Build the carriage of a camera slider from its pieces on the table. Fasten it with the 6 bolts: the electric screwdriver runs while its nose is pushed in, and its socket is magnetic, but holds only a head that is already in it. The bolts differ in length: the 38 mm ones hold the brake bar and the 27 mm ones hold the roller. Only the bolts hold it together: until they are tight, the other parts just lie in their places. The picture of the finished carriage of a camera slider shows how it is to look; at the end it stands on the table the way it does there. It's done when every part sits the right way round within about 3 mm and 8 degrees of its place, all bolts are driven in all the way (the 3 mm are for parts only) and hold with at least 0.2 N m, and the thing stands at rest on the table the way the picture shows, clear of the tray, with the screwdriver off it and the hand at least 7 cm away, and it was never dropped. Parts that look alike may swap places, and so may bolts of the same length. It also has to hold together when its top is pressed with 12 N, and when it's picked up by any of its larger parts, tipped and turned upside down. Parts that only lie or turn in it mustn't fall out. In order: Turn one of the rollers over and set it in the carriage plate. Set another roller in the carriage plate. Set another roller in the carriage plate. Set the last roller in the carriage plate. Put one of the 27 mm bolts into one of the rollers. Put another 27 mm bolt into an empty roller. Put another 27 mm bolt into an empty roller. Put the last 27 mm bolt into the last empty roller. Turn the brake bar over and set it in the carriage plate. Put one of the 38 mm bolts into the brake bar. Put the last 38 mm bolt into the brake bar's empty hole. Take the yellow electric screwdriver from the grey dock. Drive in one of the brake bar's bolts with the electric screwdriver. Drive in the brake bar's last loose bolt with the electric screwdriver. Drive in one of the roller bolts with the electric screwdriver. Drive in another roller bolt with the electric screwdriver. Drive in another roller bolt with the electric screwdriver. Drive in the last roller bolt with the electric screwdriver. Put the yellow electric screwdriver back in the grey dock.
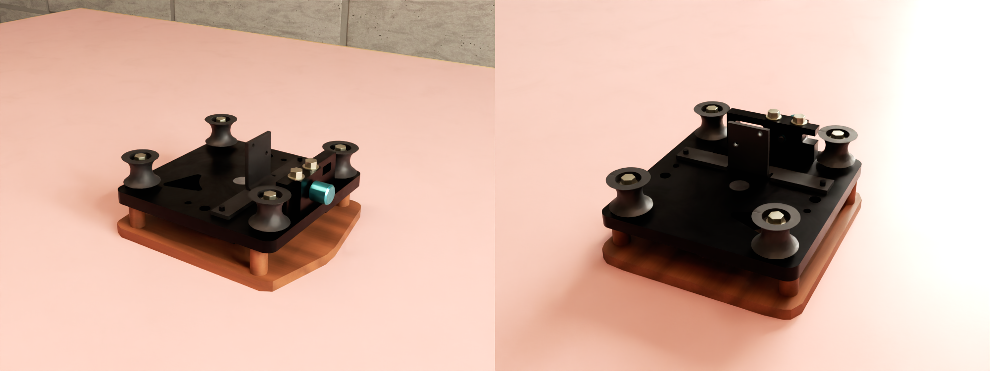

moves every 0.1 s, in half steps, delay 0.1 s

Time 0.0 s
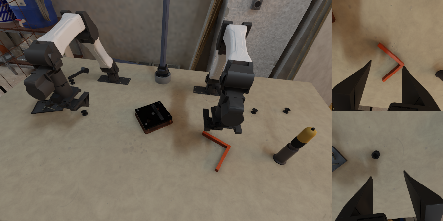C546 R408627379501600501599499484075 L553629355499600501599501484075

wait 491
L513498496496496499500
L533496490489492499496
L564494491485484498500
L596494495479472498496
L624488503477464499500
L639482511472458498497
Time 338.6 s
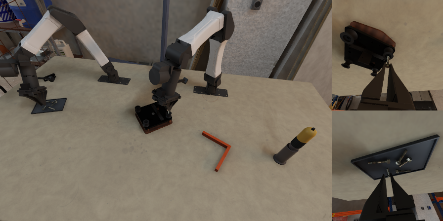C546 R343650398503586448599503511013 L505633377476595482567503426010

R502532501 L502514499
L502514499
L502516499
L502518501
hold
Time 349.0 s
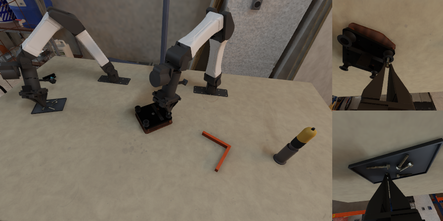C546 R343652398503585448599503510003 L505636377476595482567503426010

hold
hold
hold
hold
hold
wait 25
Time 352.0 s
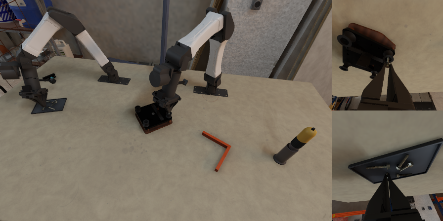C546 R343652398503585448599503510003 L505636377476595482567503426010

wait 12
R504508501 L502508499
R505472496499502498500 L502514499502498499500
R509436487495502497500 L500520500501498498500
R518408468487500500500 L500524500
R534388444482496501500 L500528500503496497500
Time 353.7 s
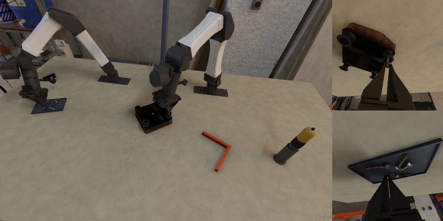C546 R344651398504586449599501510003 L505636377476595482567503426010

R567394422475490499500 L502530499
R606414408473484493500 L502530499
R635438408475480486500 L504528499
R652460414478480482500 L504526501
R661472425481478477500
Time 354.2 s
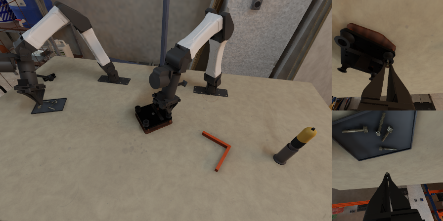C546 R354638386507580440599503517003 L505638377476595482568503426010

R661472432481478477500 L504522499503496497514
R660466434479478477500 L502520499503496497507
R661460438477478478500 L504520501503498497500
R663460446477476478500 L509520508507500494500
R666460453478476475500 L510508512507504494500
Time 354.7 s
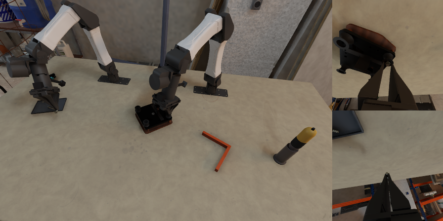C546 R380635376525574438595493530003 L505639377476596482568503426017

R669462467482474474500 L498480513507510502500
R669462479483474472500 L486454515507514510500
R671462493485472471500 L468446518514518519500
R670462504487472470500 L449440517521518529504
R672462516489470470500 L435446521528516538500
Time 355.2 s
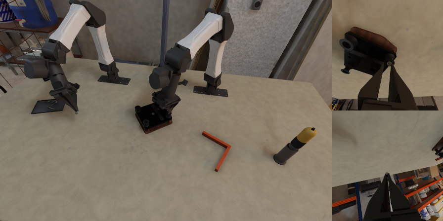C546 R407631372543566438588485545003 L504636379474596486565507424019

R671462527491468469500 L433460528535514542500
R670464538492466467500 L435472536540512544500
R667466549494466466500 L435478540545512545500
R664468562496464466500 L433476541545512545500
R659468572499464467500 L432468539543512548500
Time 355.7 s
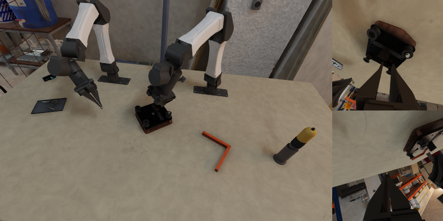C546 R434627377563556446575475561003 L495630382455589502556531423021

R654468584501462466500 L431458535544512550500
R644468591503460468500 L434452532542512552504
R633472598506460469500 L438446529542512552500
R620476602506462471500 L441442526542512552500
R602480599507464475500 L446436520541512553500
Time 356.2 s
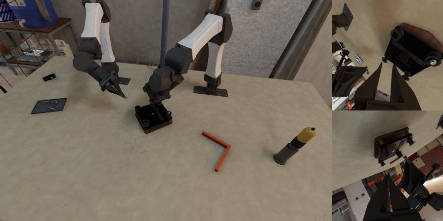C546 R458624391580547463556464575003 L487625388437574523542558430025

R583484592506468479500 L448434515540512551500
R562486576506474484500 L452436508536510550500
R544488556502482487500 L455442509530508545500
R530490537 L461456524526508538500
L466468539519510530500
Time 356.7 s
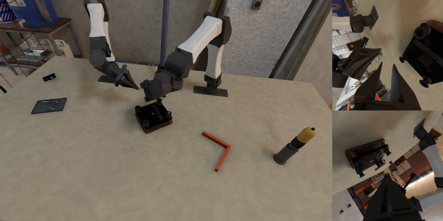C546 R470622404588541478540457581003 L481617391424553538523577440025

L472486546516508520500
R509494510 L481502547514508511500
R507496508499496496500
L489490526
hold
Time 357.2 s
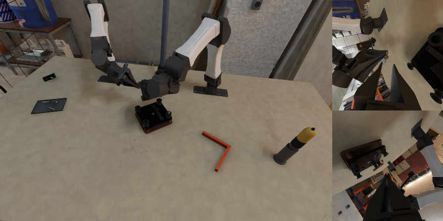C546 R471622405589540479539456581003 L477617397422544545515583446025

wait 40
L501486510
hold
hold
hold
hold
hold
hold
hold
hold
hold
hold
hold
R505496509
hold
hold
hold
hold
hold
hold
hold
hold
hold
hold
hold
hold
hold
hold
hold
hold
hold
hold
hold
hold
hold
hold
hold
hold
hold
hold
hold
hold
hold
hold
hold
hold
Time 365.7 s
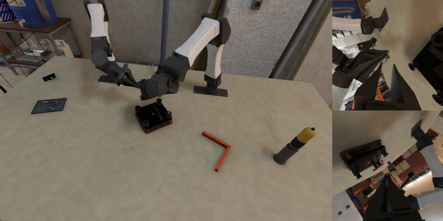C546 R471622405589540479539456581003 L476617397422543545514583446025

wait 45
L495490510499500504500
L484498511494498502500
L480504516492496502500
L476508524
L479510527492498500500
L482510524494498500500
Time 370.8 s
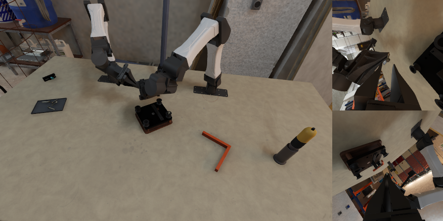C546 R471622405589540479539456581003 L474618399422543545514583446025

L486508517
hold
hold
hold
hold
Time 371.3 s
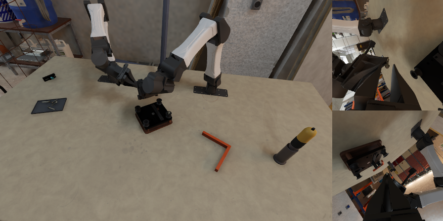C546 R471622405589540479539456581003 L473621402422544545515582445025

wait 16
L501492502496498501475
hold
hold
hold
hold
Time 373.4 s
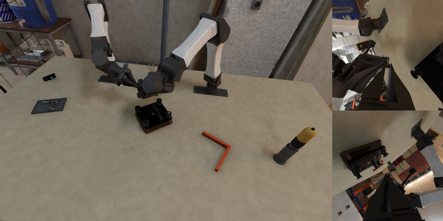C546 R471622405589540479539456581003 L472620402422544545515582445010

hold
hold
hold
hold
hold
hold
hold
hold
hold
hold
hold
hold
hold
hold
hold
hold
hold
hold
hold
hold
hold
hold
hold
L501492502
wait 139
R504494507499496496514
R504494507499496496509
hold
hold
